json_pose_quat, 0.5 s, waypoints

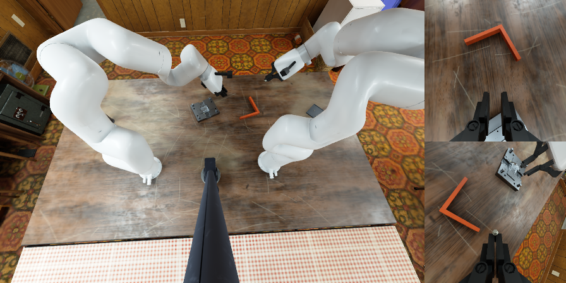R 460 -331 216, -2 67 -75, 59 61 53, 2. L 428 -88 158, -8 -60 -80, -99 15 -1, 15. Camera -104 -3 782, 36 -2 -93, -5 -100 0
{"right": {"position": [0.460, -0.331, 0.216], "rotation": [0.119, -0.285, -0.890, -0.336], "gripper": 0.002}, "left": {"position": [0.428, -0.088, 0.158], "rotation": [0.237, 0.616, -0.721, 0.211], "gripper": 0.015}}

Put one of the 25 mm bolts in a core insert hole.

{"right": {"position": [0.446, -0.223, 0.161], "rotation": [0.233, -0.528, -0.750, -0.324], "gripper": 0.000}, "left": {"position": [0.437, -0.114, 0.169], "rotation": [0.239, 0.659, -0.672, 0.238]}}
